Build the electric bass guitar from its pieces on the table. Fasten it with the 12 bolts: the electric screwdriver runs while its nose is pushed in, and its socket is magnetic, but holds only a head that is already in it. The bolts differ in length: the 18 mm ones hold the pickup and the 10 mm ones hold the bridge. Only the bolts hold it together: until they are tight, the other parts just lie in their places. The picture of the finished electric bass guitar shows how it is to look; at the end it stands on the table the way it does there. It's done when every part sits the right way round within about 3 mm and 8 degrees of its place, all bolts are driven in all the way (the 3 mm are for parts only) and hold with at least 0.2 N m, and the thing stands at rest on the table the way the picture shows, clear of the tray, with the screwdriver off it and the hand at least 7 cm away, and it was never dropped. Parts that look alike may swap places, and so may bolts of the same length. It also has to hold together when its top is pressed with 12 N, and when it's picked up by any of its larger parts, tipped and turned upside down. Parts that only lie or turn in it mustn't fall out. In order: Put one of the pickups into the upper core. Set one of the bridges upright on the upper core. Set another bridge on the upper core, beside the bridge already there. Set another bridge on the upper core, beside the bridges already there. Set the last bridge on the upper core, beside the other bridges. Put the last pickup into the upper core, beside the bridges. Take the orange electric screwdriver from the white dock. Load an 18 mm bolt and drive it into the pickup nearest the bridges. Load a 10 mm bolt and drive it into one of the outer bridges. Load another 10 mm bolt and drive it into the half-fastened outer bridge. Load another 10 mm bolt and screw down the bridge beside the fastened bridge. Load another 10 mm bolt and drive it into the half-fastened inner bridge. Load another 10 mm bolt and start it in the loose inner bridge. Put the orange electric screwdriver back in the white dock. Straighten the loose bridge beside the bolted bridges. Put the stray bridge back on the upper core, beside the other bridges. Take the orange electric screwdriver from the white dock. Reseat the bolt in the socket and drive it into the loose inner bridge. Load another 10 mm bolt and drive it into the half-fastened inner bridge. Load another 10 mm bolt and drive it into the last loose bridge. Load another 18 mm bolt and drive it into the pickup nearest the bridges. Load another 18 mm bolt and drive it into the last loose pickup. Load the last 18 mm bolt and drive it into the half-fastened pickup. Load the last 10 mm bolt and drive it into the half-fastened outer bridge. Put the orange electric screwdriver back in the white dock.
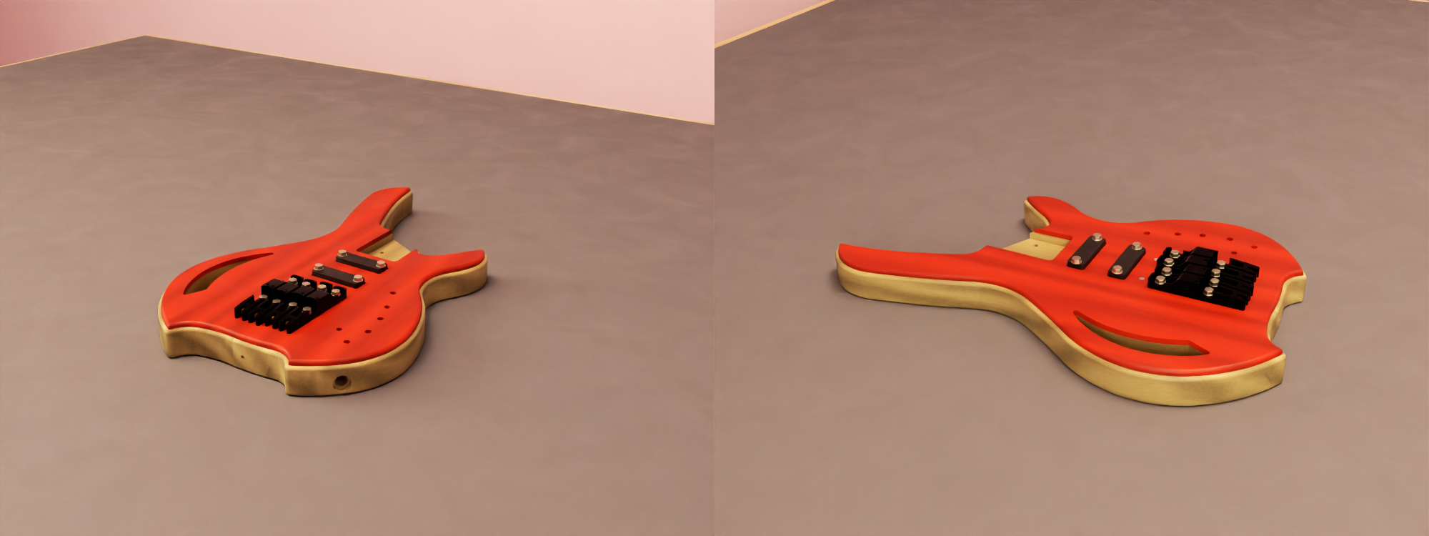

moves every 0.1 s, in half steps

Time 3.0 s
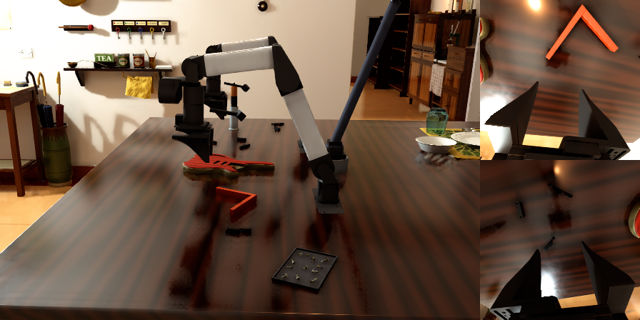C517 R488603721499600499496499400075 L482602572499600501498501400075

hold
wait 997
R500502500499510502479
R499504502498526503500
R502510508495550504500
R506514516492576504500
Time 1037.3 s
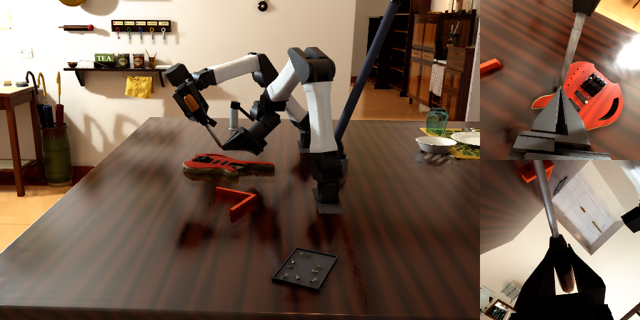C517 R474583618526512404584449516029 L489611626431568477468500595001

R507492500499498497500 L492486497498498510500
R507492500499498497500
L492486497
L492484497499498509500
hold
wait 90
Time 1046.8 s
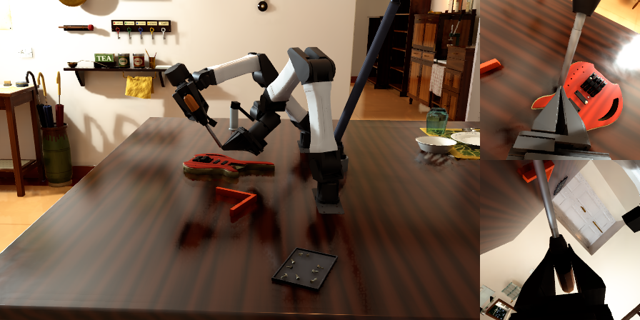C517 R473582617525513404585449515029 L489611626431568477468500595001

L492486497499498509523
hold
R507494500498496499500 L494488498
R504492501 L497494501499500504500
R504490501496496502500 L499496502
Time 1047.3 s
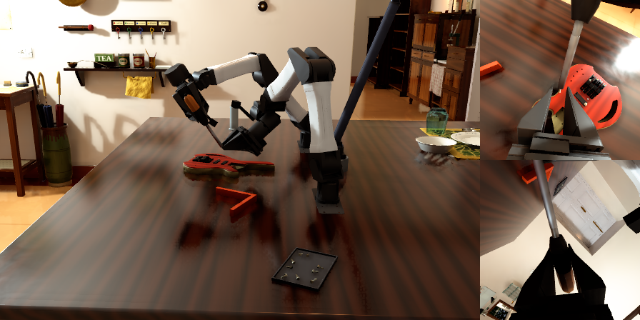C517 R474582618525513404584448515029 L489610625429567476468500595024

R502488501 L502500501500500500500
R501490503 L502502501
R490488500494500508500 L500502500500500500500
R480488498494504515500 L500504500
R468486500493512527500
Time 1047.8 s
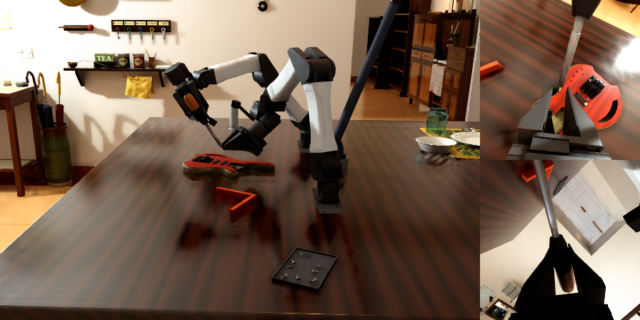C517 R472582618524513404585450515029 L489610626429567476468500595024

R459482506493522539500
R457476519492534550500
R462468530492544560500
R471464536492550565500
R477464537492554568500
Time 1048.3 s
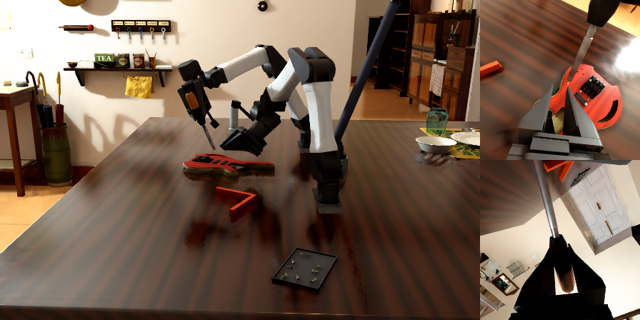C517 R471583623502517401595468496029 L489610626429567476468500595024

R479464537492556568500
R478462538492558568500
R481462538490556566500
R487462537490554564500
R494472533491546555500
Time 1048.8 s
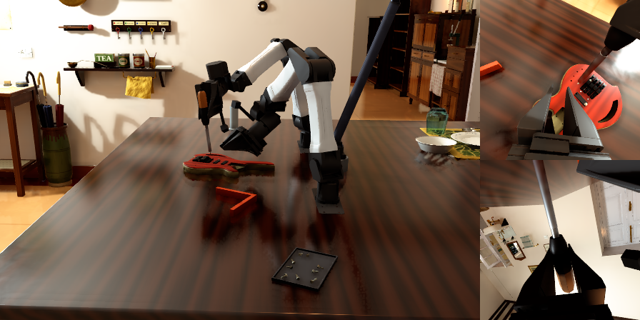C517 R474585631469514406595494468029 L489610626429567476468500595024

R502480526494536544500
R499486519494524533500
R493490517
R488490514
R488486511
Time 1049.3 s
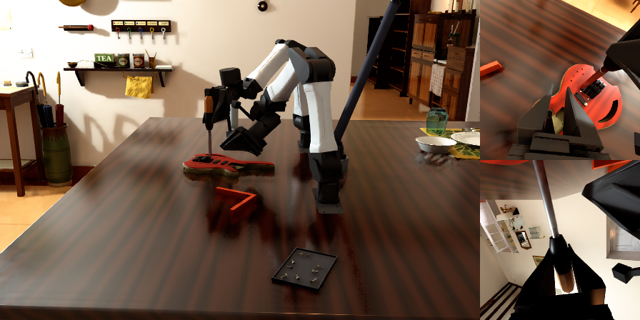C517 R475589635457512411590503457029 L489610626429567476468500595024

R488482506
R488478504
R490478500
hold
hold
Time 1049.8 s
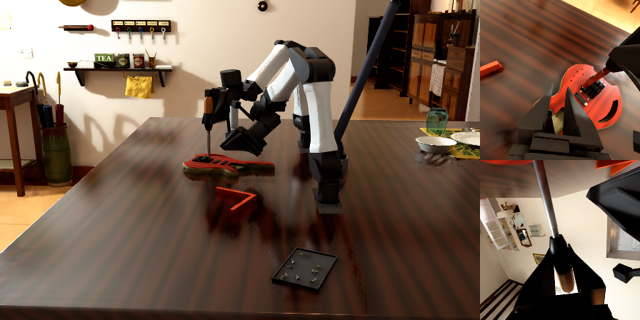C517 R475590636456510411590504456029 L489610626429567476468500595024

hold
hold
hold
hold
hold
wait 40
